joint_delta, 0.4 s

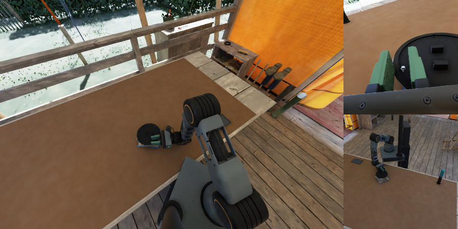R joints -47 57 120 104 89 2, 188 401 86, -53 85 0, 85 53 0, 24. Torso joints 480. Base. Head 25 56. Camera 4 197 736, 51 24 -83, 42 -91 0

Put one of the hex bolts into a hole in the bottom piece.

R508472514489493517500 B500500500
